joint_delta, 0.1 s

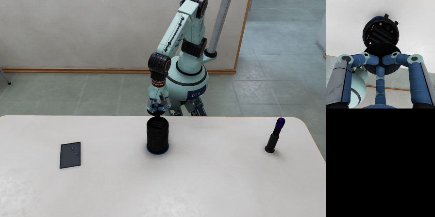R joints 58 21 92 8 61 77, 266 -434 223, -2 -4 -100, -74 -67 4, 8, tips 0 -12 132, 11 6 132, -11 6 132. Torso joints 205. Base. Camera 1109 -948 1109, -63 41 -66, 53 85 1

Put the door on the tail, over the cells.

R500500500500500500492t500500501i492499495m507499496 B500500500
